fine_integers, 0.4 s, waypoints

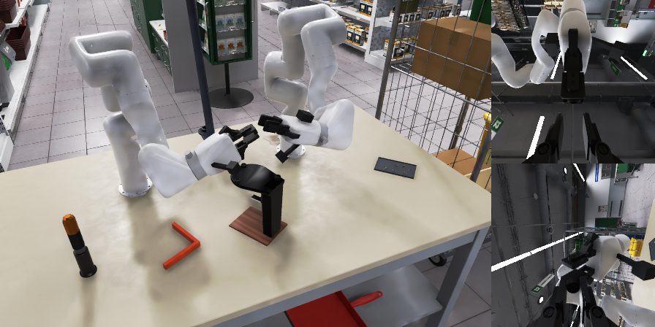R 446 -13 356, 0 93 37, 0 37 -93, 18. L 446 53 376, 0 -92 39, 100 0 0, 27. Camera 1282 -328 856, -78 29 -55, 36 93 -3
44646,-1255,35633,-11874,5,49,1763,44649,5312,37589,9094,9116,-13738,2695

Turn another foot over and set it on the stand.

44653,-1248,35638,-11874,4,49,1192,44833,3397,36981,9101,9119,-13751,2696
